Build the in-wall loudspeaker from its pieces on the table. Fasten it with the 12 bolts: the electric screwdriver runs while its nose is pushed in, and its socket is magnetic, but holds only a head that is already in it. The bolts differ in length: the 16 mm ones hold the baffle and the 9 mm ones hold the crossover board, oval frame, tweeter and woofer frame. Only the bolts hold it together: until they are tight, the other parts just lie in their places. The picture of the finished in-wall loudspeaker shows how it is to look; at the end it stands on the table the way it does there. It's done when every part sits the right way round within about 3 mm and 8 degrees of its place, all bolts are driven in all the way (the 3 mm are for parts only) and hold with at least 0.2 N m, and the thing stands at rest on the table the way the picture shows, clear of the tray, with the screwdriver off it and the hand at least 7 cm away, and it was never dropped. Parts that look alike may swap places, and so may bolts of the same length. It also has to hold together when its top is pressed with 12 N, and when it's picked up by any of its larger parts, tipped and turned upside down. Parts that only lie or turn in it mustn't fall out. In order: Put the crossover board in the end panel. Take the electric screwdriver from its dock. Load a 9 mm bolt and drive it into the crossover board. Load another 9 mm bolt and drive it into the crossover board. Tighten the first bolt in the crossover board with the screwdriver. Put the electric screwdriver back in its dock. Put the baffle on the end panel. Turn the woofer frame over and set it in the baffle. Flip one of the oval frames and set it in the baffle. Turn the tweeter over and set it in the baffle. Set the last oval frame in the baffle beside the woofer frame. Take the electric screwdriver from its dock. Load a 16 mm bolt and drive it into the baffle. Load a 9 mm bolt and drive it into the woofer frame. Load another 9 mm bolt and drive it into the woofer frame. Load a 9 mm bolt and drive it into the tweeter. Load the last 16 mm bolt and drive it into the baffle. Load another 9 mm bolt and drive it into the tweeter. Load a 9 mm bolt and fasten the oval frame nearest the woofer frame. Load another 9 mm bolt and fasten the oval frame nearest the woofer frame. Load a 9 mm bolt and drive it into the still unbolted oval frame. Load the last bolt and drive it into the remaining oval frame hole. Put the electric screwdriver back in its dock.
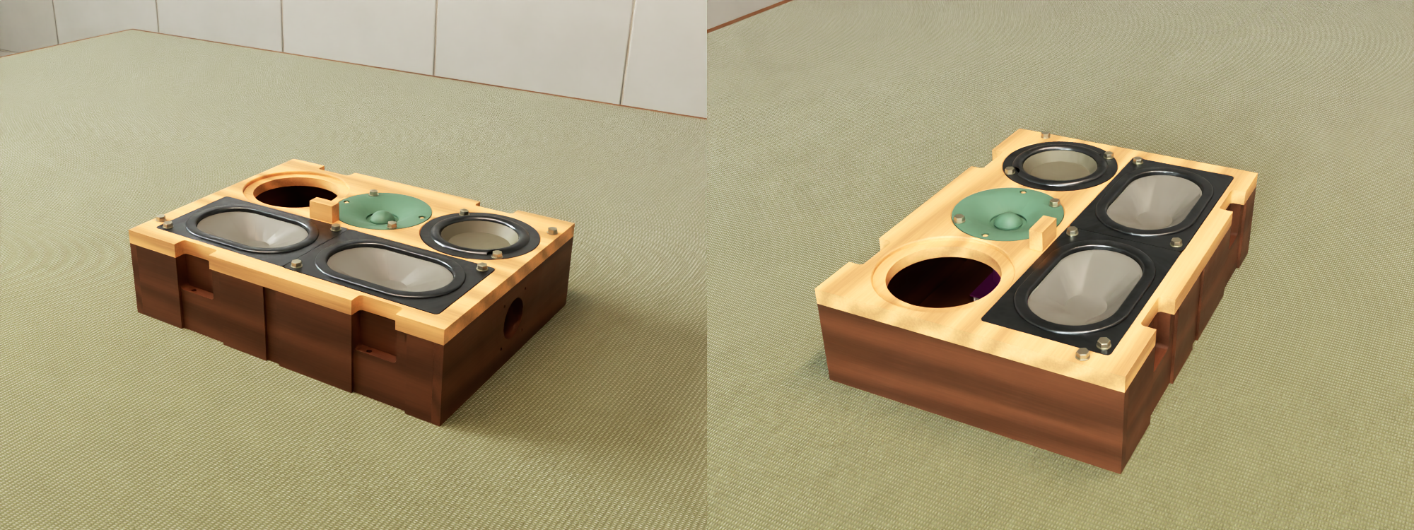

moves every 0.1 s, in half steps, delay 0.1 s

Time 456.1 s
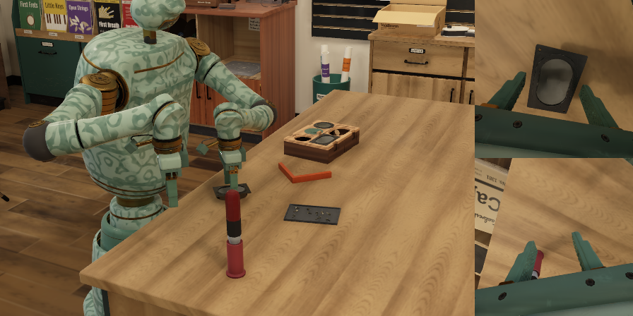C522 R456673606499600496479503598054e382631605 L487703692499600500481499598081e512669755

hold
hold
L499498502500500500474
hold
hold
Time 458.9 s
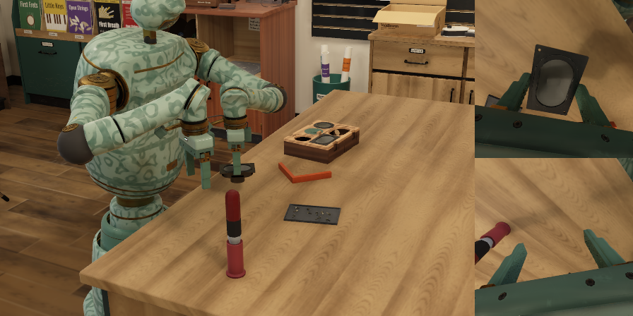C522 R472670631500600495451504587087e402633604 L493687696499600501504499600068e520655757

R554486585500470500500 L549484542500558500500e525486552
R555486583502472501504 L548486539495552503500
R554486585503472499500 L547484537482538509500
R556488586501470498500 L544486533468522515500
R556488586501470498500 L542484531458510520500
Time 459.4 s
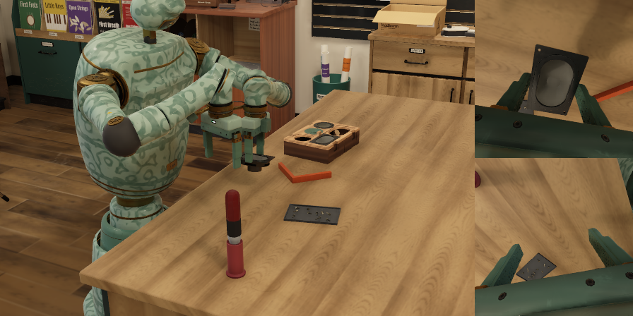C522 R489667657501600496427504568100e433630612 L508683707492599488548514587068e525661777

R554488585500470500500e587500550 L542482531452502524500
R556488584501470498500 L544482532449500525500
R556490584501472498500 L545482530449500525500
R556490586501470498500 L545478530449500525500
R554488585501470498500 L543476529451498526500
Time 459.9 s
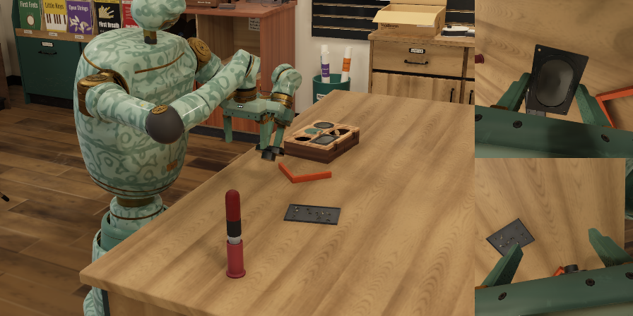C522 R502664678502600496412503548100e451629624 L519680715472582450541558571068e515678794

R551488580501472498500 L535480526456498523500
R548490573501474498500 L527484520465500518500
R536492556501480498500 L515490511480500508500
R524492535501486498500 L504494506
R513496517 Le497502495
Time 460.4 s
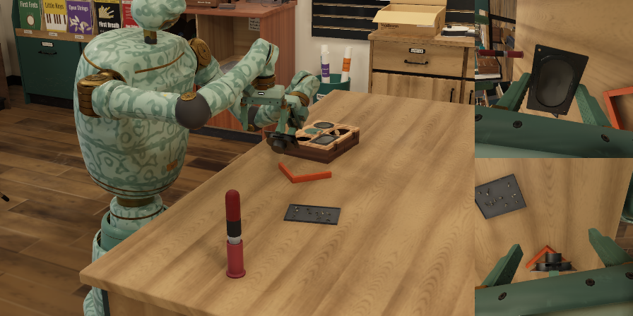C522 R514662697503600497404503527100e466627643 L527677720461558428530581550068e504687800

R506498506 L498496499
hold
L500498500499500502500
hold
hold
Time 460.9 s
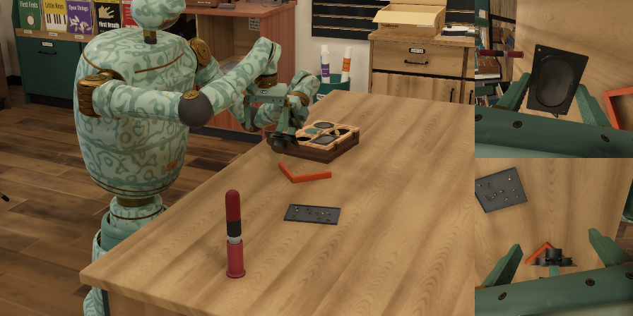C522 R516662699503600497403504525100e467627645 L527677720461558429529581550068e504687800

hold
hold
hold
hold
R497498501
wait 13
L507498511508500496500
L520502530521500488500
L532506549533500482500
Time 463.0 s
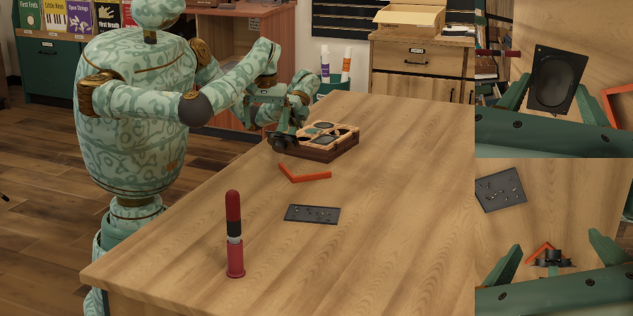C522 R515662699503600497403504525100e467627645 L528677722462562431531578554068e505686800

L541508562542500476500
L544508569549500474500
L546508570549500474500e542428533
L548506571549500474500
L548504571549500474500
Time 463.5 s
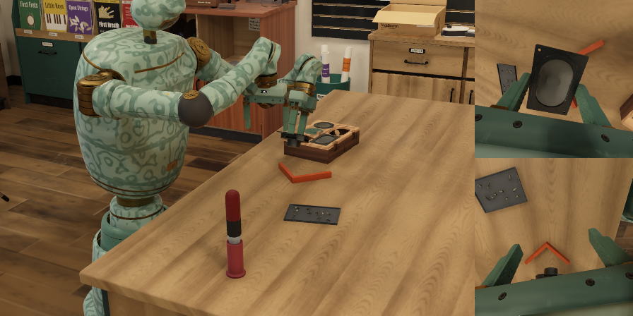C522 R515662699503600497403504525100e467627645 L541679741482593469546536581068e519665813

L549502573549498474500e529422526
L548500571544494477500e523424527
L547498568533480483500
L544498565517460493500
L543500563504448499500
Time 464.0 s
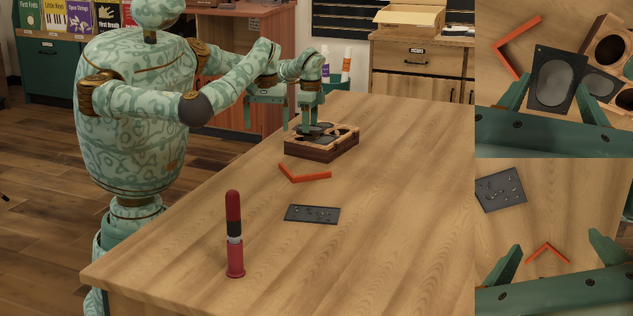C522 R515662699503600497403504525100e467627645 L553680759499600501535499594068e523649820

L541500560500444500500
L541498560500444500500
L541498560501444498500
L541500562501444498500
L541500562500444500500
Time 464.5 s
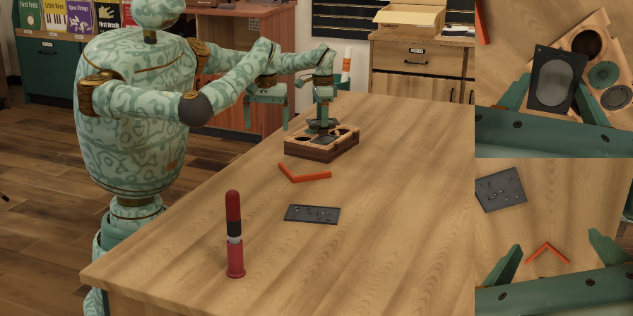C522 R515662699503600497403504525100e467627645 L564680776499600501483499599068e520646829

L541498562500444500500
L541498560501444498500
L541500560501444498500
L541500560500444500500
L535504554500450500500
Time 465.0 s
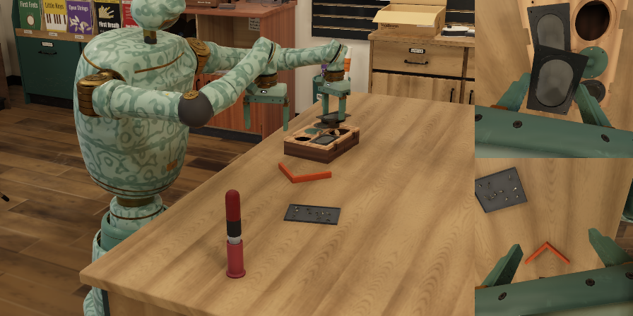C522 R515662699503600497403504525100e467627645 L575681792498600499435499576068e518643833

L529514541501458498500
L518524527503472499500
L508530513
L501532503500498500500
L498528499
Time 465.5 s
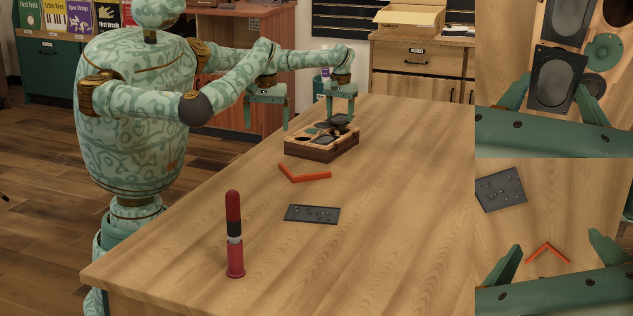C522 R515662699503600497403504525100e467627645 L579689799498600500420499560068e517645833

L496522499
L498510499
L498502499
hold
hold
hold
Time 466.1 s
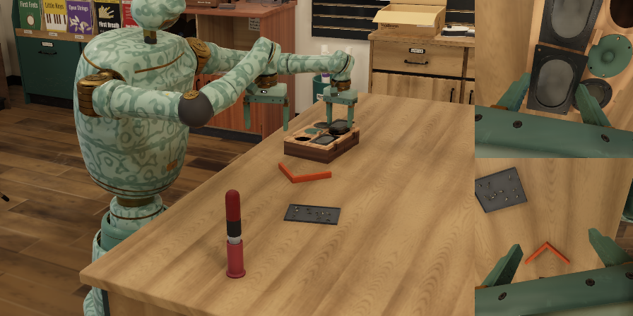C522 R515662699503600497403504525100e467627645 L579692798498600500420499561068e517646833

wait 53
L498498499497500501500
L498498499492500504500
L498500499489500507500
L498502499489500507500
L500502500
L499502502497500501500
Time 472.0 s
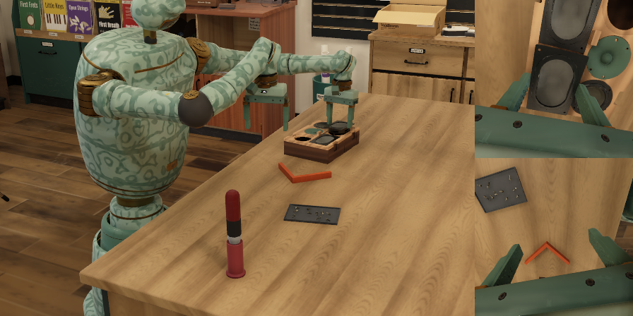C522 R515662699503600497403504525100e467627645 L579693798494600492420500561068e517647832

L499502502
L499502502
hold
L499498502
L499498502503500499500
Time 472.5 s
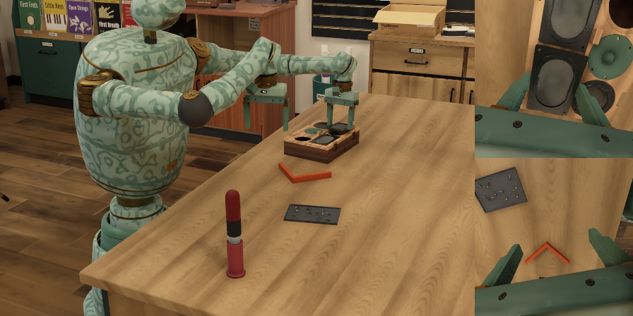C522 R515662699503600497403504525100e467627645 L579694799493599492420500561068e517647832

L500498500505500497500
L500500500506500494500
L498500499506500494500
L498500499506500494500
L498500499508500494500
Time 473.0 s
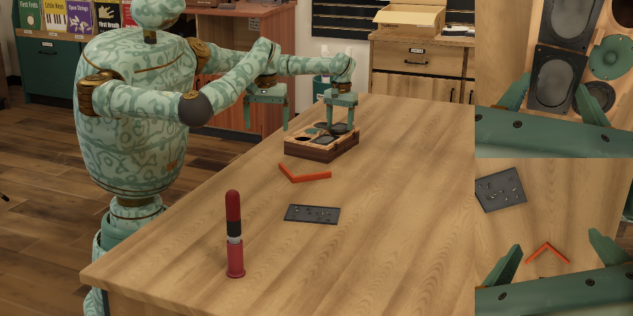C522 R515662699503600497403504525100e467627645 L579695799497600496420500561068e517647833

L498502499
L498504499
L499506502
L499504502
hold
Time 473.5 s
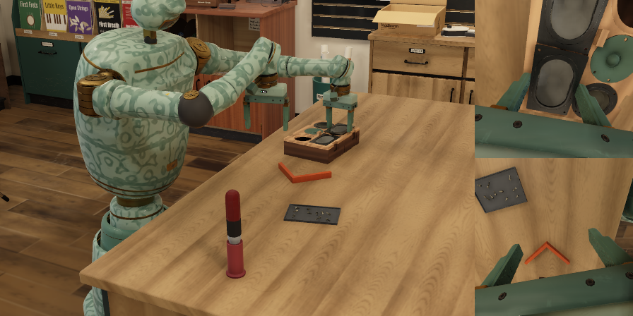C522 R515662699503600497403504525100e467627645 L579697799499600499420500561068e516648833

hold
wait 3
L500500500501500498514
L500500500501500498508
L497500503502500501500
hold
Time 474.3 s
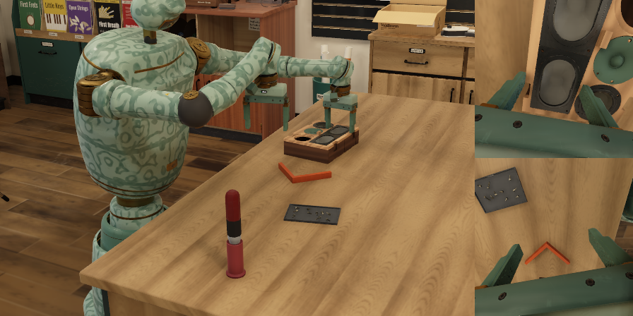C522 R515662699503600497403504525100e467627645 L579697798500600500420500560076e516648833

L497496501
L498488499
L498476499
L498470499
L499476502
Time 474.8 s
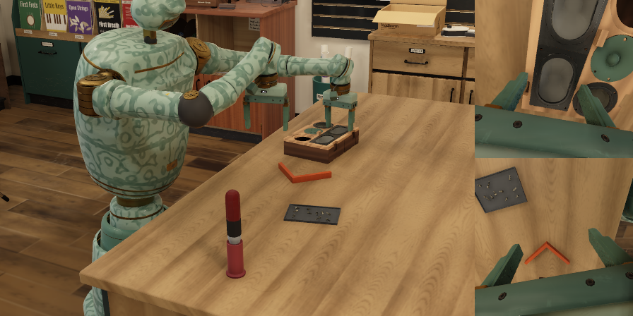C522 R515662699503600497403504525100e467627645 L579694799499600500420500560076e517646833

hold
L500496500
hold
hold
hold
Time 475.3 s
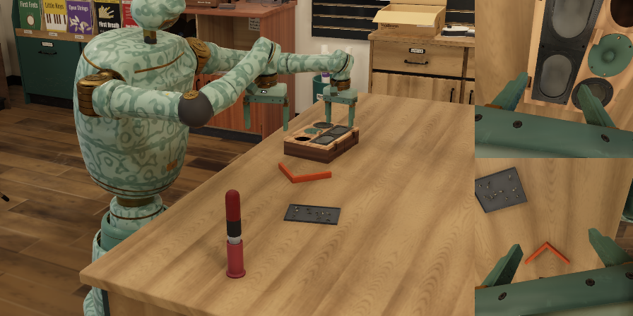C522 R515662699503600497403504525100e467627645 L579692799499600500420500560076e517646833

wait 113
R493500489 L498488499
R482504473 L497466497
R468506451 L489454475500498500490
R453508432 L478456444500496500500
R446508421 L472462419500494500495
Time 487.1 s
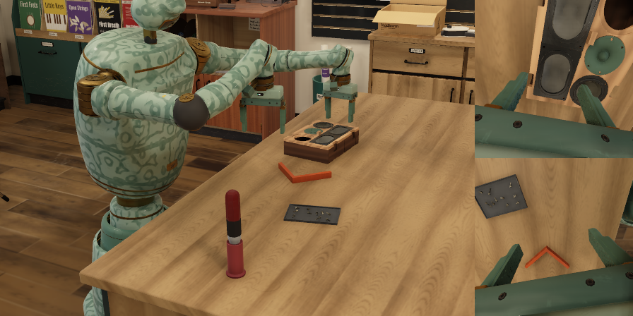C522 R511663691504600497403504525100e461628635 L577685795499600500420500560066e518643832

R445510419 L469466410500494500500
R444510416 L466468406499492502500
R441512417 L464470406499492502500
R441512417 L464472406500492500500
R444510416 L464472406500492500500
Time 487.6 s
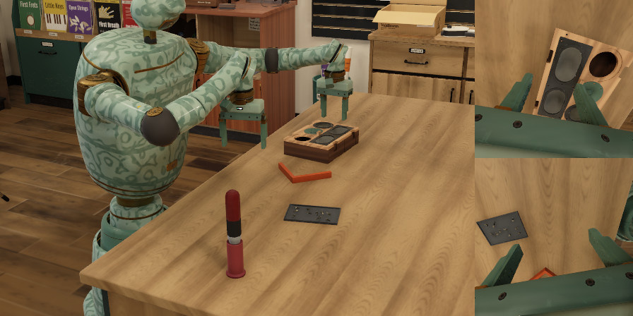C522 R496666669504600497403505525100e442631617 L569676770499600500416500554062e525640821

R444508414 L464472406499494502500
R442510413 L464470404499494502500
R442510415 L464470404498492499500
R442510415 L466470405498492499500
R443508418e414514480 L466470405500492500500e517480423
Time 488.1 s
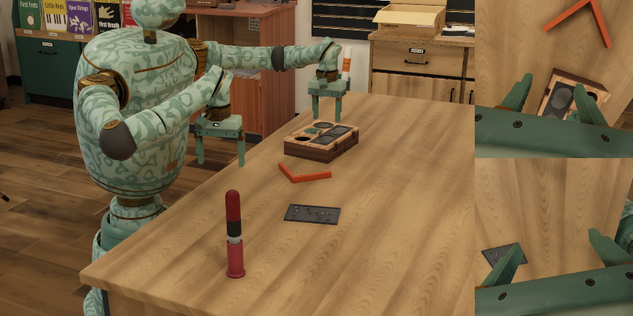C522 R483668649504600497403505525100e423633608 L560670747499600500413500549062e530636808

R445510419 L466470405499492502500
R445510417 L466470406500494500500
R445508417 L465470408498494499500
R445510419 L463470408498492499500
R446512421 L465472408498492499500
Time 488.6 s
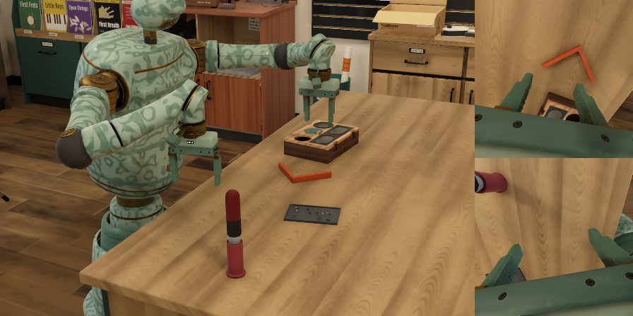C522 R466671624504600497403504525100e395636604 L550661719499600500409499542062e533626782

R452510429 L466472406500492500500
R464506448 L466472406500494500500e478478408
R479502468 L468472407498494499500
R490500486 L467474409498492499500
L471476421498494499500
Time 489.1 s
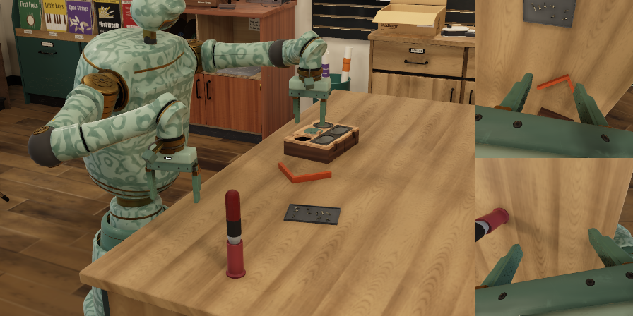C522 R457674610504600497403504525100e385634605 L542654696499600500407499536062e528621762

L478482444498496499500
L488490467
L495494484498498499500
hold
hold
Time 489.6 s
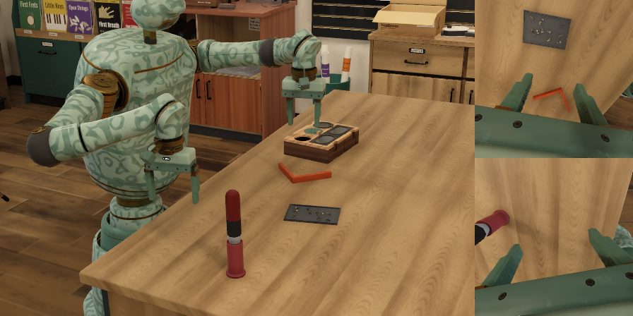C522 R457673609504600497403504525100e384634605 L537650682499600500405499532062e521616748

hold
hold
hold
hold
B500496500
B500489500
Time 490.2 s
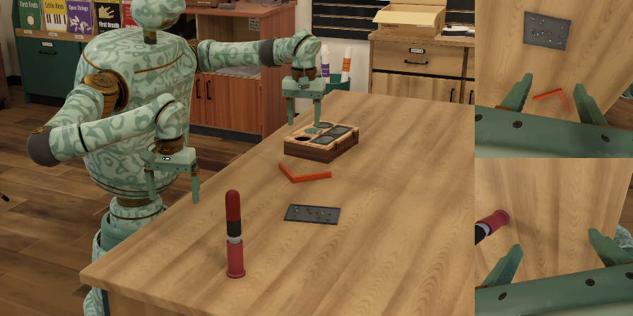C522 R457673609504600497403504525100e384634605 L537650682499600499405499532062e521616748

B500482500
B500476500
B500469500
B500463500
L497498497 B499458500
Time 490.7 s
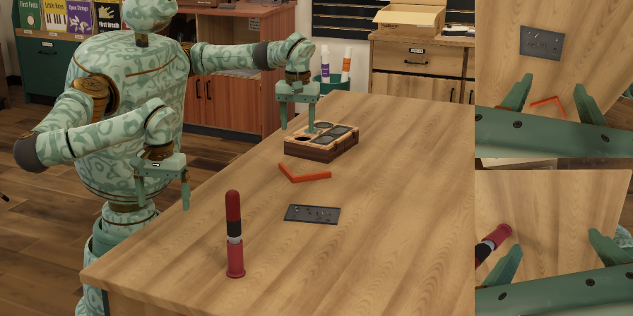C522 R450673597504600497403504525100e377634592 L530651669499600499405499532062e514616735

B499452500
B500448500
B500446500
B500444500
B500443500
